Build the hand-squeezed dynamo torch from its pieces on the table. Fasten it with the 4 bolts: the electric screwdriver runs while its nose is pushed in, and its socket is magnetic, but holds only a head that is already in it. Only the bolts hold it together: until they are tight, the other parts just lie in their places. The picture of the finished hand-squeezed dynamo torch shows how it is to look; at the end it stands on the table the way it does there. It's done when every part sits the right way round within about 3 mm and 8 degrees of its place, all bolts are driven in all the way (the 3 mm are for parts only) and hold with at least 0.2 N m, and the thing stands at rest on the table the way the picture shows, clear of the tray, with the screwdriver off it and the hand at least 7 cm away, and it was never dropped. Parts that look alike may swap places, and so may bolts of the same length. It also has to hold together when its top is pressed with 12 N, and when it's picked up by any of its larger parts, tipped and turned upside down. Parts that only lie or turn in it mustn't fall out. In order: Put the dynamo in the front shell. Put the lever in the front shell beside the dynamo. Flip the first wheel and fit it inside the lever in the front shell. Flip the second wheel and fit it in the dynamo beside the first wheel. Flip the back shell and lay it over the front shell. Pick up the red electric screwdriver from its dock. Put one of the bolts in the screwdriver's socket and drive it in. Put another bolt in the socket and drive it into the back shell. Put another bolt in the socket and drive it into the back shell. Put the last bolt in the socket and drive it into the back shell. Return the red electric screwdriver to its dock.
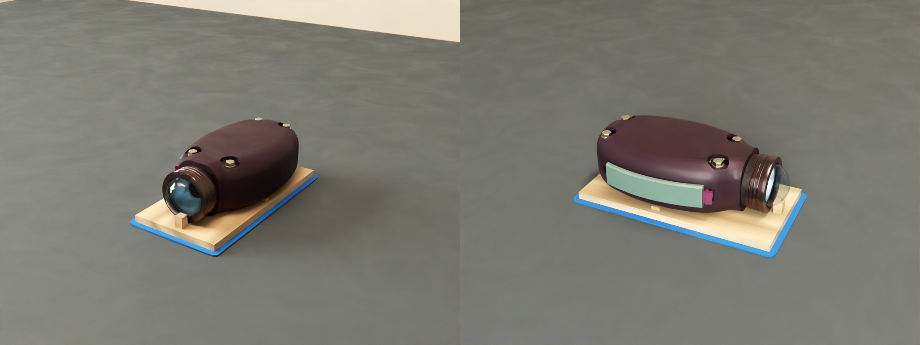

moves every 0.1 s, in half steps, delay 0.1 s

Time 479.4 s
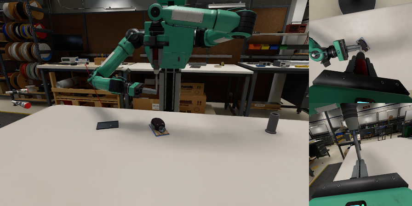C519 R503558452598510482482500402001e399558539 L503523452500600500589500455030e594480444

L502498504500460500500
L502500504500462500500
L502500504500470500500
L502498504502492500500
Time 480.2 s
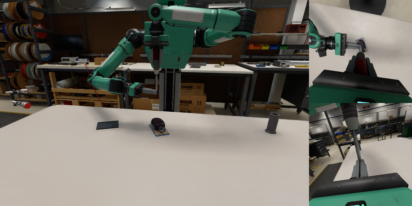C519 R503558452598511482482500402002e398558539 L503523452500600500598500479030e595479444

hold
L502498502502500500500
hold
Le498520498
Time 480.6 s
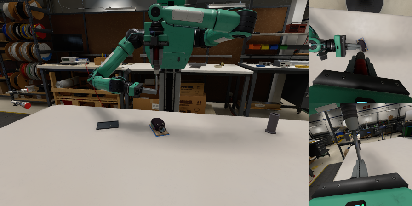C519 R503558452598511482482500402002e398558539 L503523452500600500596500472030e595479444

hold
R502498502500500500514
R502496502500500500508
hold
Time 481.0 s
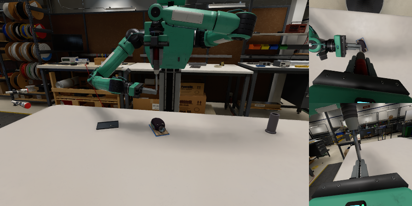C519 R503558452598511482482500402014e398559539 L503524452500600500596500472030e594482444

hold
hold
hold
hold
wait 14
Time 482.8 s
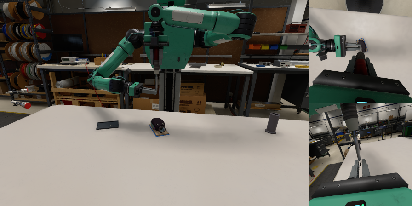C519 R503558452598511482482500402010e398559539 L503524452500600500596500472030e594482444

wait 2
R500498502
R490498505
R474496508 L502498502
R458506507500498506500 L503506492
R450520501501496512500 L503516480
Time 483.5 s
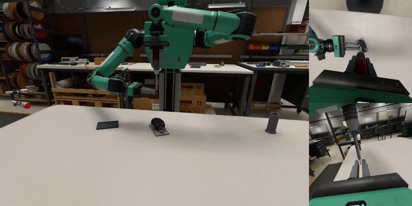C519 R501557453598511482482500402010e397558541 L503524452500600500596500472030e594482444

R469546484501492522500 L504534462
R500570468502488532500 L505548450
R526578464502486538500 L506560443
R536576472502486538500 L507568445
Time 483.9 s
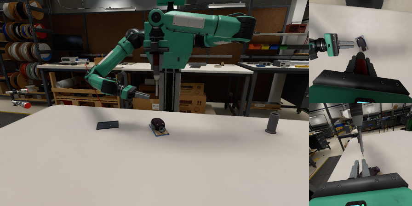C519 R494567449596525488488499401010e395554536 L503531444500600500596500472030e595486444

R535570484504488534500 L503568460
R530564492504490530500 L502566474
R526552498501492522500 L503558488
R524540498501496514500 L504548496
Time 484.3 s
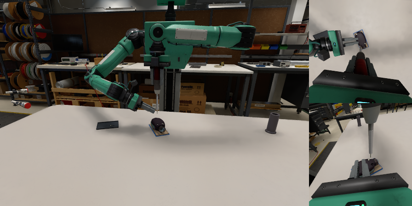C519 R501582445588548498497500400010e401552523 L503546435500600501596500472030e596494444

R520528501500498506500 L504536500
R514522503 L502526500
R508512503 L502514502
hold
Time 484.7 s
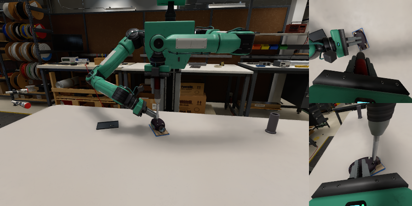C519 R505590444585553500500500400010e404554520 L504555434500600500596500472030e596498444

hold
hold
hold
hold
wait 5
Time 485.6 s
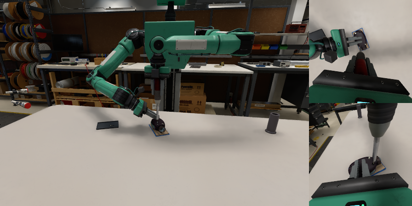C519 R506590444585553500500500400010e405554520 L504556434500600500596500472030e596499444

hold
hold
hold
hold
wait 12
